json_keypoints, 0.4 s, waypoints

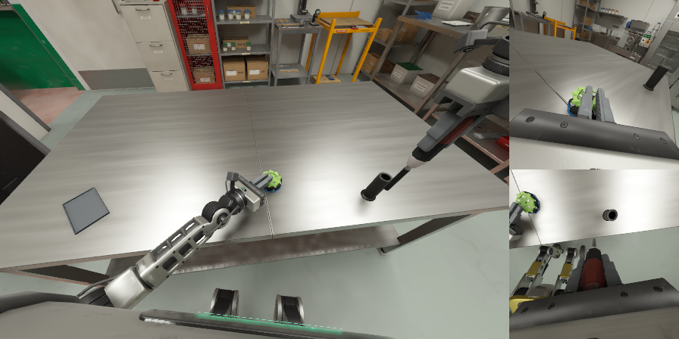R 385 -306 311, 0 0 -100, 30 -95 0, 30. L 466 -5 61, 76 -64 -13, -64 -77 5, 8. Base. Head 5 50. Camera 117 7 519, 64 6 -77, 9 -100 0
{"right": {"points": [385.3, -306.0, 431.4, 377.9, -282.6, 311.3, 392.8, -329.9, 311.4]}, "left": {"points": [374.7, 71.3, 76.3, 456.5, -16.3, 61.3, 474.5, 5.4, 59.8]}, "base": [0.0, 0.0, 0.000], "head": [0.088, 0.874]}

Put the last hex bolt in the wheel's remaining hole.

{"right": {"points": [385.7, -306.0, 432.6, 379.9, -287.1, 312.6, 391.6, -325.0, 312.6]}, "left": {"points": [374.9, 72.3, 73.3, 459.0, -12.3, 57.3, 471.9, 3.0, 56.3]}, "base": [-0.4, 0.0, 0.000]}
